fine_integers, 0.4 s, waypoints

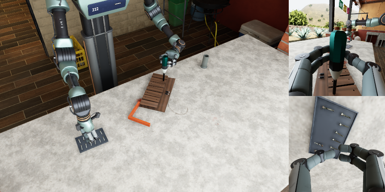R 581 -384 49, 6 -6 -100, 96 27 4, 6, tips 0 -12 129, 12 11 130, -12 11 131. L 408 208 165, 49 -87 6, -87 -49 1, 27, tips 0 23 145, 12 -20 146, -12 -21 146. Base. Camera 1252 -496 964, -59 39 -70, 55 84 0
58134,-38403,4924,18453,24343,-160,578,0,-1190,12923,1151,1109,13044,-1151,1088,13108,40752,20796,16529,15252,-8772,16053,2674,0,2320,14478,1152,-2041,14634,-1151,-2089,14570,0,0,0

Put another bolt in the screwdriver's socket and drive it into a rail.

58184,-38378,4894,18454,24346,-172,583,0,-1175,12934,1151,1093,13060,-1151,1024,13097,40764,20847,16050,15332,-8792,16008,1204,0,-307,13366,1151,236,13657,-1152,-56,13811,0,-2,-1
